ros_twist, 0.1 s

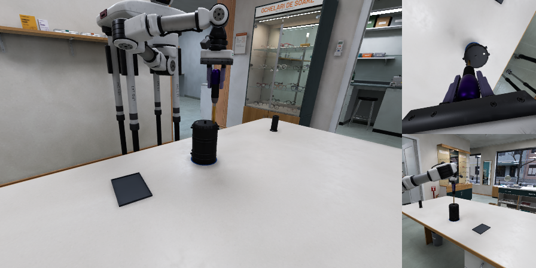R 726 -66 314, 0 0 -100, -86 -51 0, 35. Base. Camera 1242 -581 377, -71 62 -34, 65 76 3

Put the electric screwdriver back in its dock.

twist: {linear: {x: -0.004, y: 0.055, z: 0.109}, angular: {x: 0.00, y: 0.00, z: 0.00}}
gripper: {position: 0.001}
cmd_vel: {linear: {x: 0.000, y: 0.000}, angular: {z: 0.00}}
